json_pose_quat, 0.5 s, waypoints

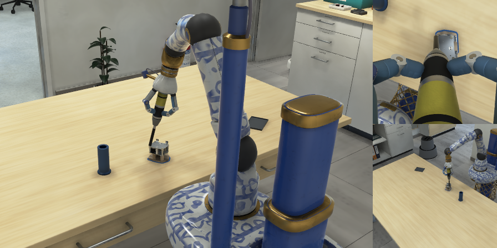R 515 -55 187, 11 19 -97, -14 -97 -21, 29, tips 0 -22 132, 23 10 131, -17 11 131. Base. Camera -744 821 884, 70 -56 -43, -61 -79 3
{"arm": {"position": [0.515, -0.055, 0.187], "rotation": [0.102, -0.991, 0.073, -0.050], "gripper": 0.029, "thumb": [0.000, -0.022, 0.132], "index": [0.023, 0.010, 0.131], "middle": [-0.017, 0.011, 0.131]}, "base": [0.000, 0.000, 0.000]}

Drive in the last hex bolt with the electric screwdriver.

{"arm": {"position": [0.505, -0.074, 0.181], "rotation": [0.175, -0.978, 0.073, -0.085], "gripper": 0.014, "thumb": [0.000, -0.007, 0.122], "index": [0.002, 0.001, 0.117], "middle": [0.002, -0.001, 0.116]}}
